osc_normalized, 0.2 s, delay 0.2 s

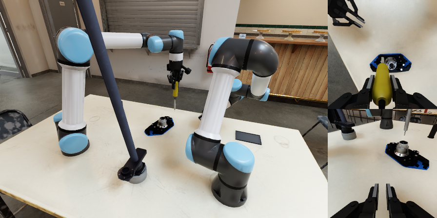R 493 -234 95, -52 70 -48, 80 60 0, 14. L 444 -55 312, 1 -2 -100, -94 34 -2, 29. Camera -506 -309 682, 83 28 -48, 33 -94 1

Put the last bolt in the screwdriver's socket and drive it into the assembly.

[-0.049, -0.090, 0.060, -0.167, -0.128, 0.000, 0.67, -0.038, 0.163, -0.128, 0.000, 0.000, 0.000, 0.54]
